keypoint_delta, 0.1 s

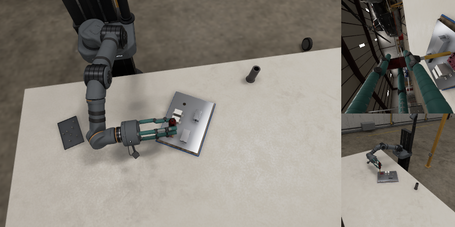R -6 816 295, 99 0 15, 7 87 -49, 45. Base. Camera 1002, -2 92 40, 100 2 0

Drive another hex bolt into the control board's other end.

R500502500501513493499487508
